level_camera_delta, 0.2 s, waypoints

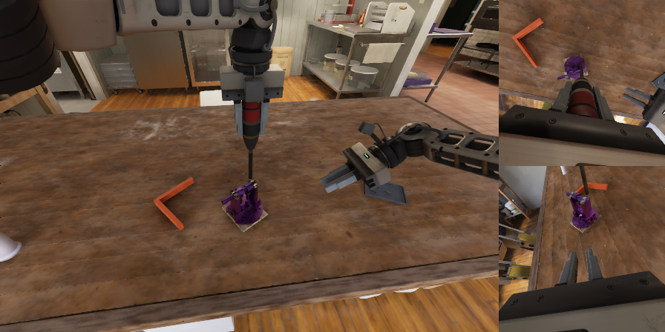R 198 364 358, -82 57 -11, -8 7 99, 17. L 3 218 382, 0 100 1, 99 0 14, 37. Base. Camera 473, 0 65 76, 100 0 0

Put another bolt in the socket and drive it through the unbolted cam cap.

R554512514499504473500 L500497499500500500463 B500500500
